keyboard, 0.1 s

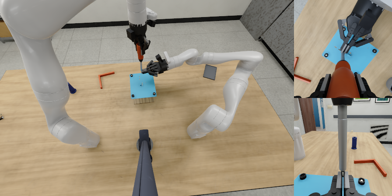R -13 608 525, -96 17 -22, -22 0 97, 2. L -36 429 518, 2 100 1, 66 0 -75, 37. Camera 807, 0 88 47, 100 0 0

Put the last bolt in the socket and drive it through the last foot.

R> x1 L> q4 x36
